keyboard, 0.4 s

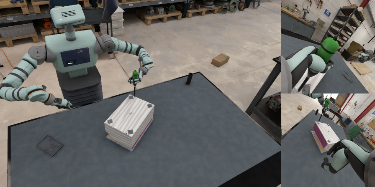R -393 854 748, -1 98 20, 100 -1 7, 4, tips 15 27 91, 15 51 92, 6 36 62. L -32 829 990, -91 23 -34, -36 -6 93, 0, tips 12 -35 103, 17 -40 104, 4 -38 102. Base. Camera 1151, 4 69 72, 100 -5 0

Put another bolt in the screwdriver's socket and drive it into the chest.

L> d2 r37
